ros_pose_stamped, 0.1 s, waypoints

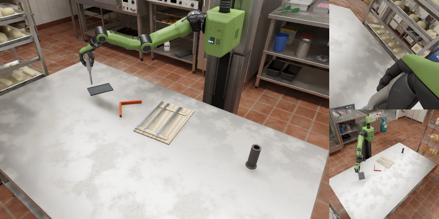R 591 -613 175, 1 -6 -100, 43 -90 5, 22, tips 16 21 124, 24 57 125, 6 58 125, -10 43 57. Base. Camera 1420 595 845, -65 -48 -59, -60 80 0
pose: {position: {x: 0.5907, y: -0.6132, z: 0.1746}, orientation: {x: 0.975, y: 0.219, z: -0.004, w: 0.028}}
gripper: {position: 0.0216}
thumb: {thumb_x: 0.0158, thumb_y: 0.0205, thumb_z: 0.1240}
index: {index_x: 0.0238, index_y: 0.0566, index_z: 0.1247}
middle: {middle_x: 0.0059, middle_y: 0.0578, middle_z: 0.1251}
ring: {ring_x: -0.0105, ring_y: 0.0435, ring_z: 0.0571}
base: {forward: 0.0000, left: 0.0000, turn_left: 0.000}

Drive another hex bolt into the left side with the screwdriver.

pose: {position: {x: 0.5908, y: -0.6132, z: 0.2104}, orientation: {x: 0.976, y: 0.216, z: -0.003, w: 0.029}}
gripper: {position: 0.0077}
thumb: {thumb_x: 0.0140, thumb_y: 0.0395, thumb_z: 0.1198}
index: {index_x: 0.0218, index_y: 0.0504, index_z: 0.1225}
middle: {middle_x: 0.0053, middle_y: 0.0483, middle_z: 0.1203}
ring: {ring_x: -0.0105, ring_y: 0.0424, ring_z: 0.0560}
